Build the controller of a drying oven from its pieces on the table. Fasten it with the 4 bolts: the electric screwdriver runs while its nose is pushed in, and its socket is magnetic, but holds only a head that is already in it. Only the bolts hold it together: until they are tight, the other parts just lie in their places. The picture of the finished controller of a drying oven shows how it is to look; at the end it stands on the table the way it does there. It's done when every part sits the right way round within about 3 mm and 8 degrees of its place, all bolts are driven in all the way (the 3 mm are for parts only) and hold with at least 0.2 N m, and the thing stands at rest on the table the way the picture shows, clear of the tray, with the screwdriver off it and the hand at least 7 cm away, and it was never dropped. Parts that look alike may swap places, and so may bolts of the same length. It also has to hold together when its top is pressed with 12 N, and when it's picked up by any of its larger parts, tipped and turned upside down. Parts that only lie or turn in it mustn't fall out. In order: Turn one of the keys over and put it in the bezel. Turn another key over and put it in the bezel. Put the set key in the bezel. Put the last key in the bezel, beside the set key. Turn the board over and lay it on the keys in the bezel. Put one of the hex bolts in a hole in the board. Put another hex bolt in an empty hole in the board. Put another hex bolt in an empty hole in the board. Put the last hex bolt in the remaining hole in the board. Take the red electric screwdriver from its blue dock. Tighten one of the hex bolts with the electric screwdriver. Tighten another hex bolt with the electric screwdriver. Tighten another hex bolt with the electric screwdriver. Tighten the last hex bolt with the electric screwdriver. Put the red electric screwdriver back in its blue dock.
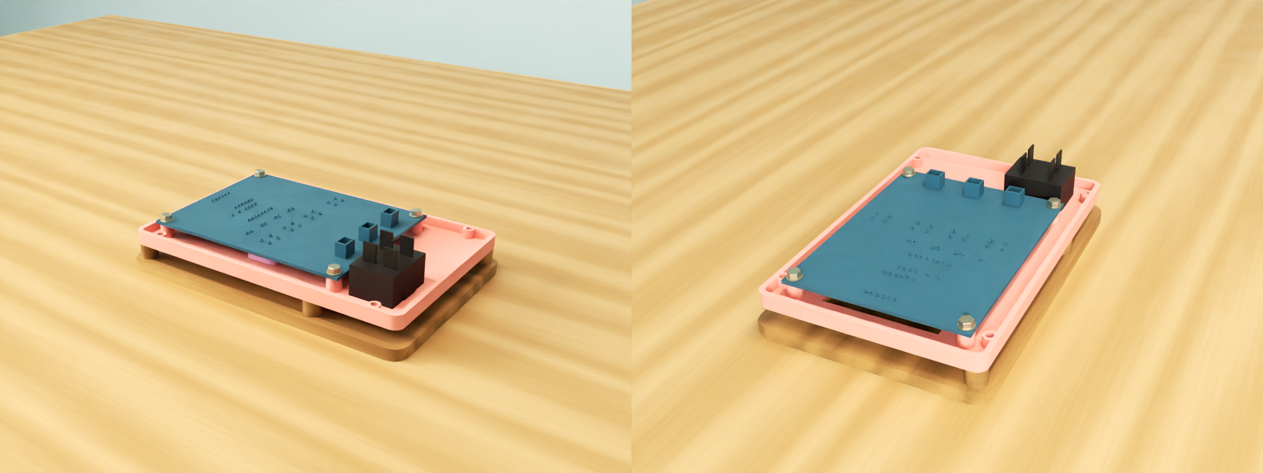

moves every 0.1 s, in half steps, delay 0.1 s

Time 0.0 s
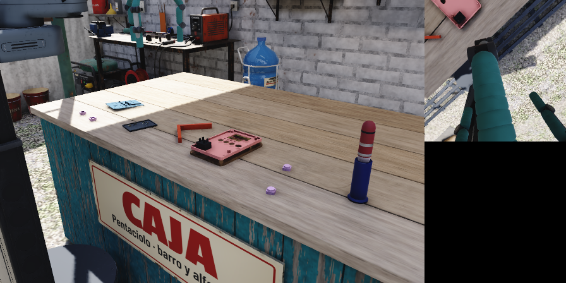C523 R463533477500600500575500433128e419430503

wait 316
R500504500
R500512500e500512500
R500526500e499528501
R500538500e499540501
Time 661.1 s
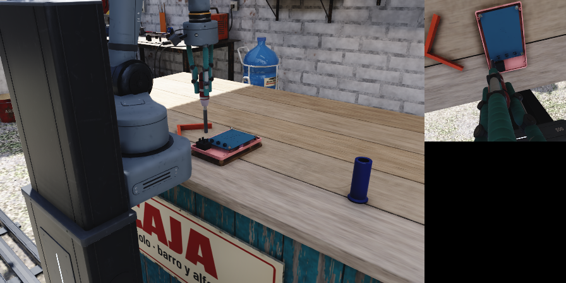C523 R493574519503600502598497479030e454482475

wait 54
R499502499
R500508497499500501500
R500512497
R499514499500500503500
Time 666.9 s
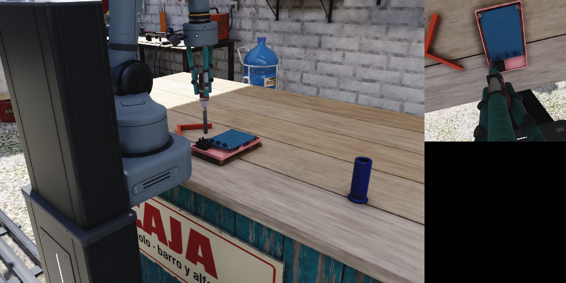C523 R493575519503600502598498479030e454482475

R497512497
R499508499
hold
hold
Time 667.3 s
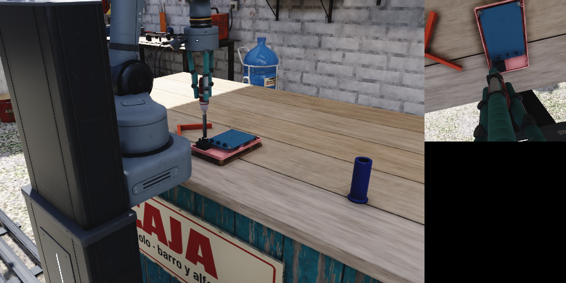C523 R492577518501600502598499479030e455482476

hold
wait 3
R500500500
R500502500
R500502500
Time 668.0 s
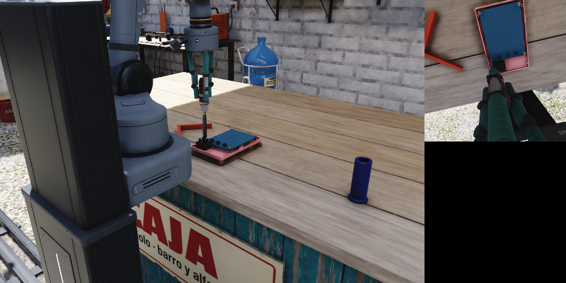C523 R492578519501600501598499479030e455482476

R500502500
R501502499
R501502499
R499502499
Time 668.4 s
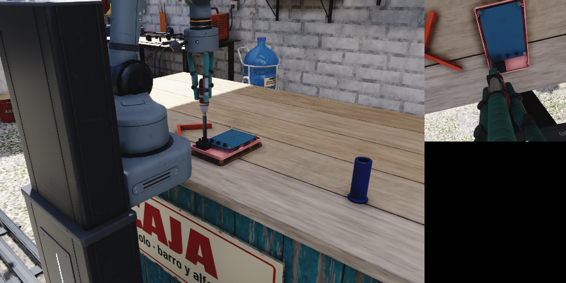C523 R492579519501600502598499479030e455482476

R499504499
R499506499
R500508497500500500500
R499508499
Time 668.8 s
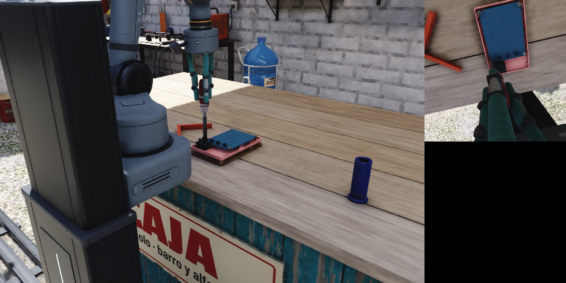C523 R492579518502600502598499479030e455482476

R499508499
R500506500
hold
hold
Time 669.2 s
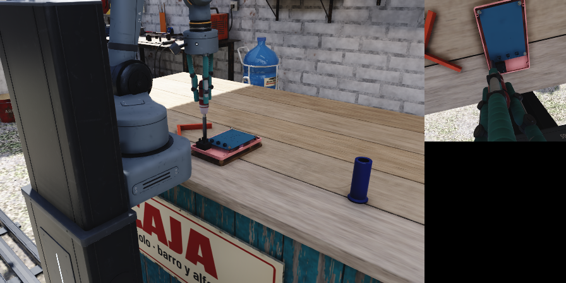C523 R492580518502600502598499480030e455482476

R500502500
R500500500
R500498500
R500498500
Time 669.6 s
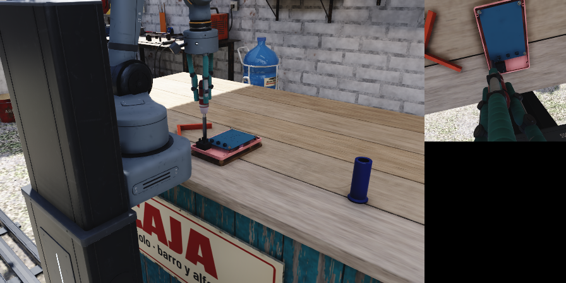C523 R492579518502600502598499479030e455482476

R500496500
hold
hold
hold
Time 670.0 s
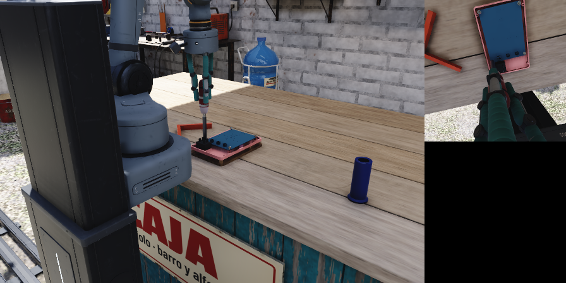C523 R492579518502600502598499479030e455482476

hold
hold
R500498500
hold
R500500500
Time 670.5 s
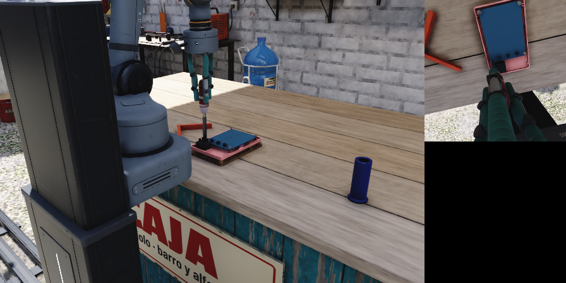C523 R492579518502600502598499479030e455482476

R500500500
R500502500
hold
R500504500
hold
R500506500
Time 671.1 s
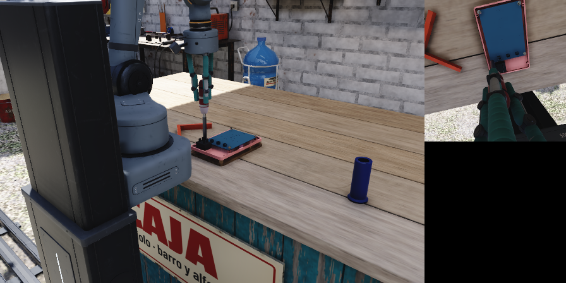C523 R492579518502600502598499480030e455482476

R500506500
R500506500
R500506500
R500508500
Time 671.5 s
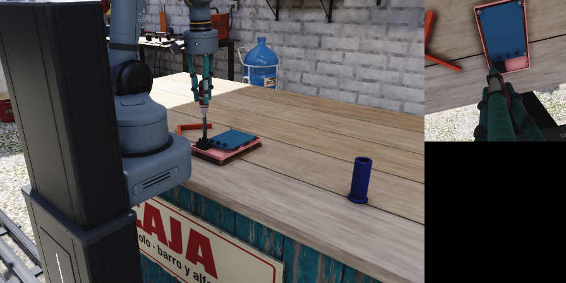C523 R492580518502600502598499480030e455483476

hold
hold
hold
hold
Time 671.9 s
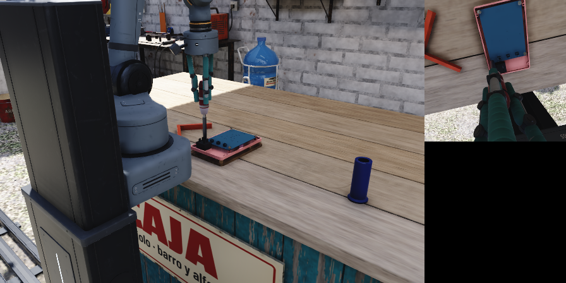C523 R492580518502600502598499480030e455483476

R500508500
hold
hold
hold
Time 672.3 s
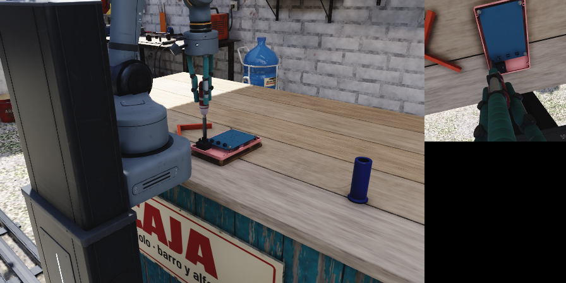C523 R492580518502600502598499480030e456483476

hold
hold
hold
R500506500
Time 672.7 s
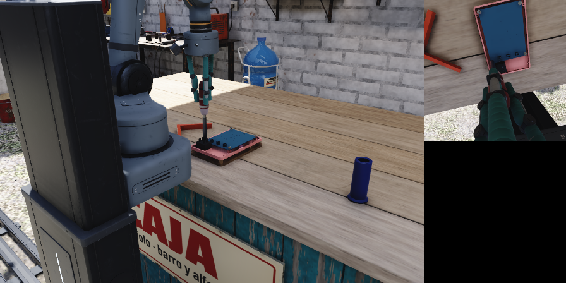C523 R492580518502600502598499480030e456483476

hold
R500506500
hold
R500508500
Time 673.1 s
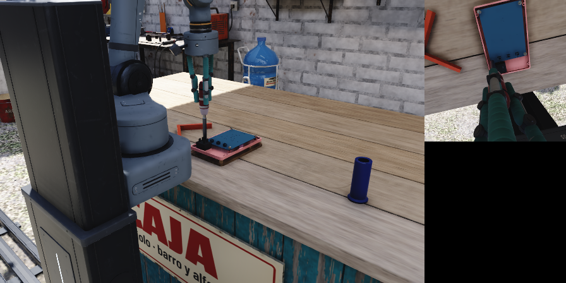C523 R492581518502600502598499480030e456483476

hold
R500508500
hold
hold
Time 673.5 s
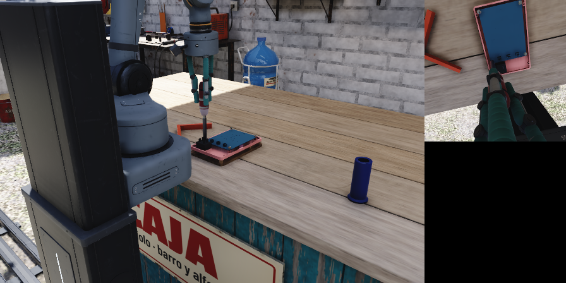C523 R492581518502600502598499480030e456483477

hold
hold
hold
hold
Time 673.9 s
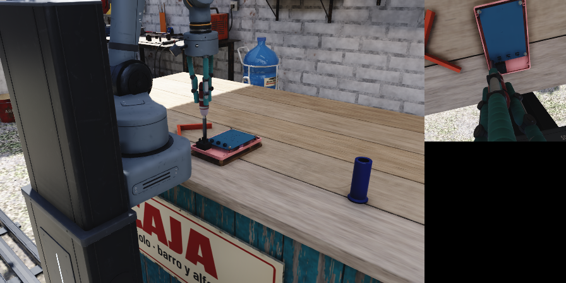C523 R492581518502600502598499480030e456483477

hold
hold
hold
hold
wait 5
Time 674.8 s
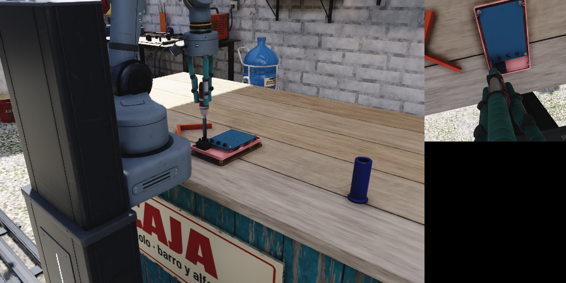C523 R492581518502600502598499480030e456483477

hold
hold
hold
hold
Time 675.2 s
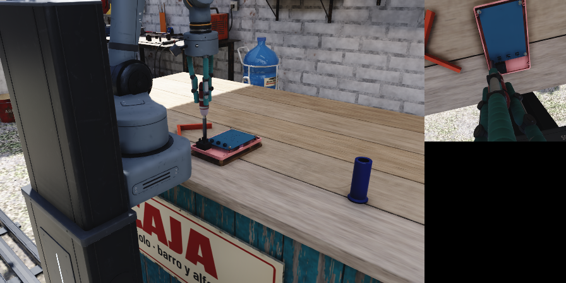C523 R492581518502600502598499480030e456483477

hold
hold
hold
hold
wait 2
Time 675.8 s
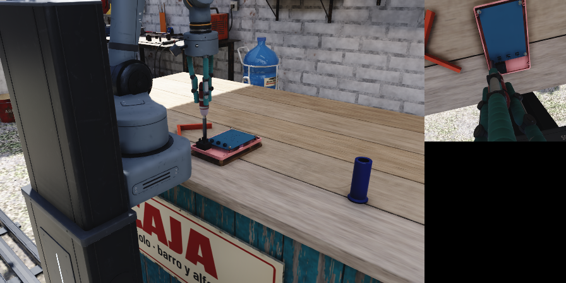C523 R492581518502600502598499480030e456483477

R501504501
R503502500
R508502500500500503500
R517500500501500510500
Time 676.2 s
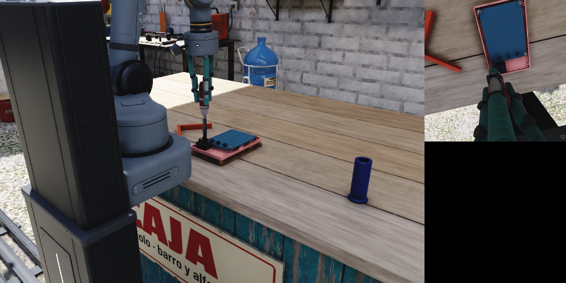C523 R493581518501600502598499480030e456483477

R524500501500500517500
R530502501500500520500
R531502500500500520500
R531502500501502521500
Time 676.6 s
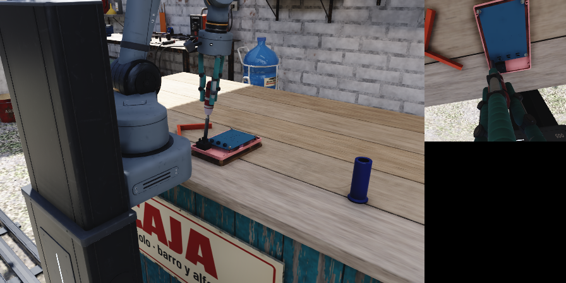C523 R498581518487599501597513480030e465484480

R531506500500502523500
R533508501500500523500
R531510500500500523500
R530512499500500523500
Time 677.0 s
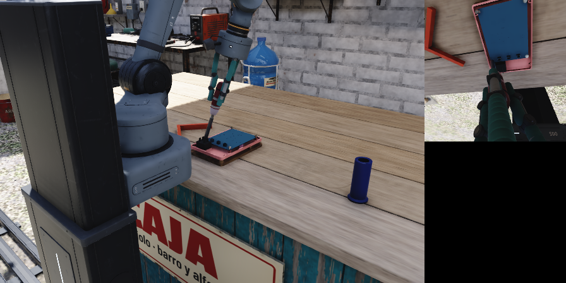C523 R503581519471596501594528480030e481487485

R530514499501502521500
R524512499500500520500
R518508499499500513500
R508502500500500506500
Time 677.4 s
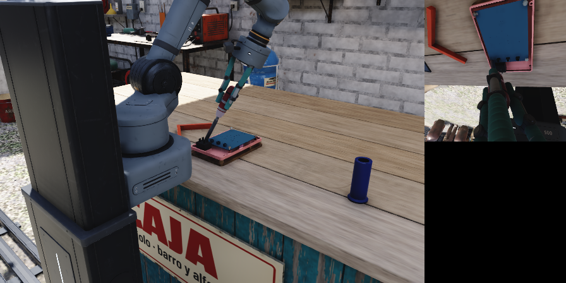C523 R510584518454589501587545479030e497492489

R500496500
R496490501
R497488500
R499490501
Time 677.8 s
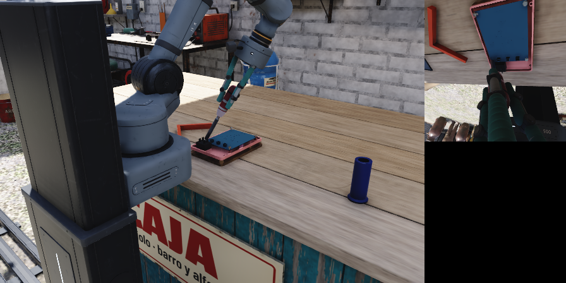C523 R510583518453588501586546479030e499493489

R500492500
hold
hold
R500500500
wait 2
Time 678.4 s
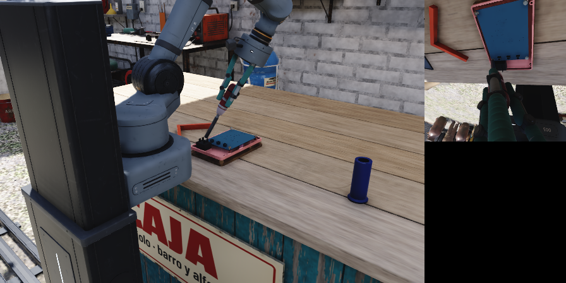C523 R510582519453588501586546479030e499493489

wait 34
R500496500
R501492499
R503486494500500497500e486498497
R503478489500500492500
R503472480500500483500
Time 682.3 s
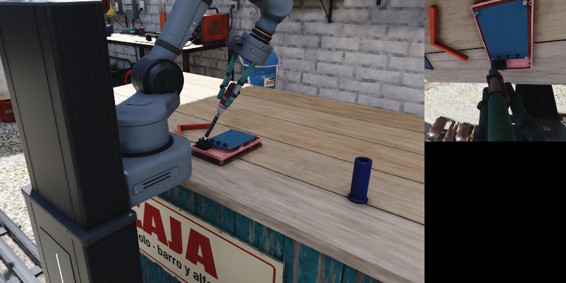C523 R510581518454589501587545479030e498492488

R507466470499500473500
R509464460499500467500
R506462458500500463500
R506468458499500465500
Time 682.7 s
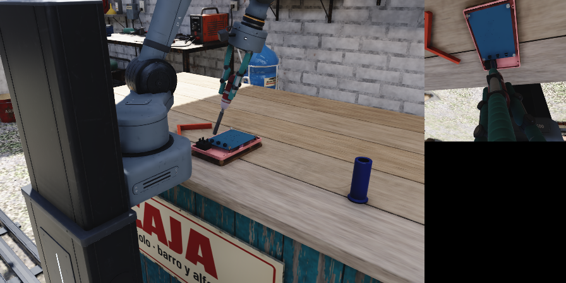C523 R512575513468595502593531479030e484486482

R506480460500498469500
R507496467499498476500
R507510479499500484500
R506518489497500492500
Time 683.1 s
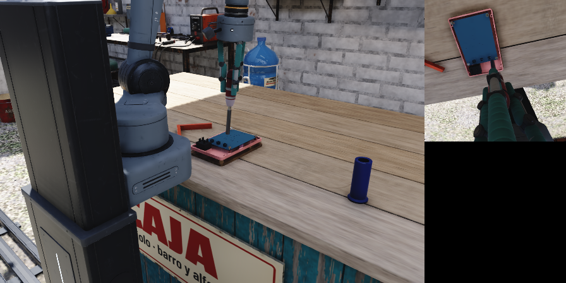C523 R513569504494600503598507480030e466482473

R501520496
R501514499
hold
hold
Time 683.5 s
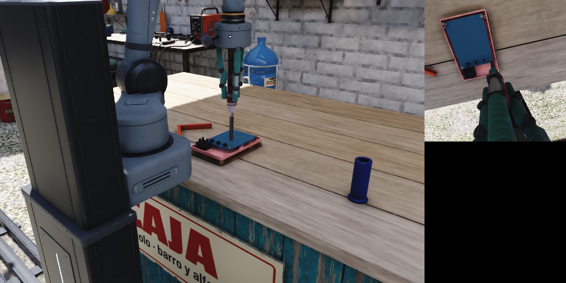C523 R514574502499600501598501480030e465482473

hold
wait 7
R500500500501500499500
hold
hold
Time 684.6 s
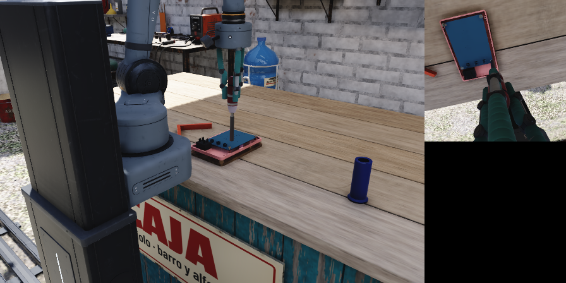C523 R514574502500600502598501480030e465482473

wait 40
R497500500
R496504499
R494510497499500499500
R492514497500500497500
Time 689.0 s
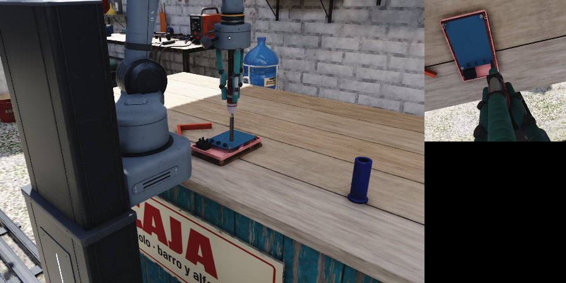C523 R513574502500600502598500480030e465482473

R492512497
R496508496
R500506497
hold
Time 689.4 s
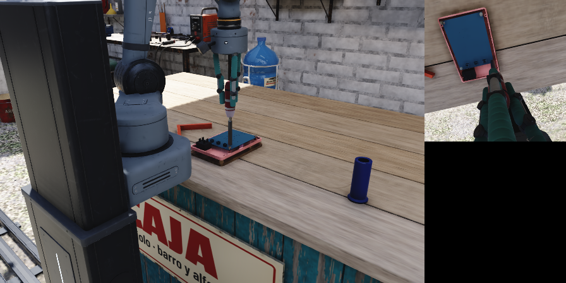C523 R512577501501600502598499480030e463482473

hold
hold
hold
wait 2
R500500503
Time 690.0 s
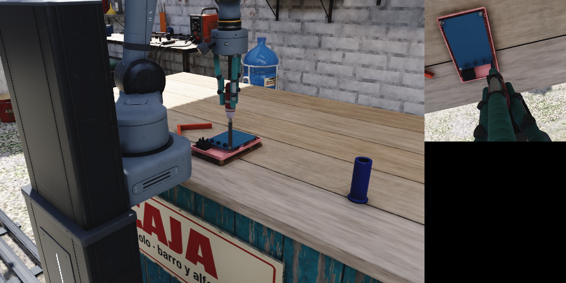C523 R512578501501600502598499480030e464482473

R500502503
R499502501
R497502500
hold
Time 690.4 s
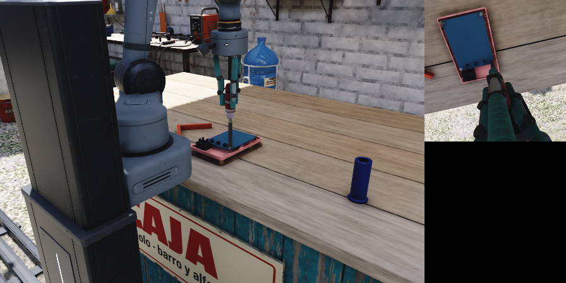C523 R512578502501600502598499480030e464482473

R499502499
R499502499
R497500497
R496500496
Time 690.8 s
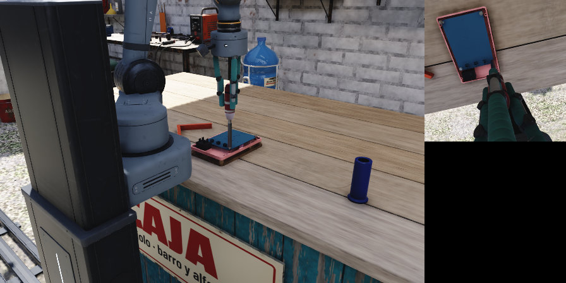C523 R512579501501600502598499480030e464482473

hold
R499502499
R500502500
R500504500
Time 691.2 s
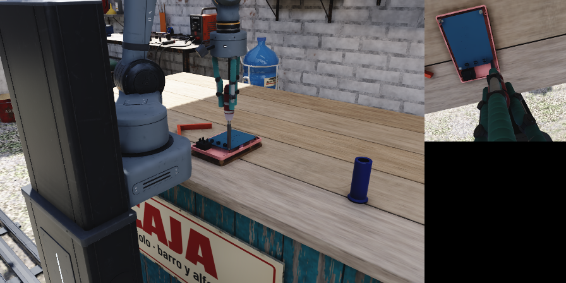C523 R511579501501600502598499480030e463482473

hold
R499506499
hold
hold
